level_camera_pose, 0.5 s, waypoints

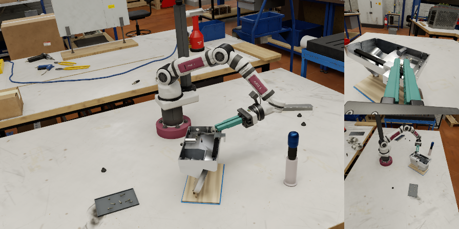R 112 626 1110, -94 13 -32, -33 0 95, 6. Camera 818, -4 45 89, 99 10 0
R528656527406513468467500595006

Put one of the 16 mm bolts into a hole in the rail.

R528658527406513468467500595000
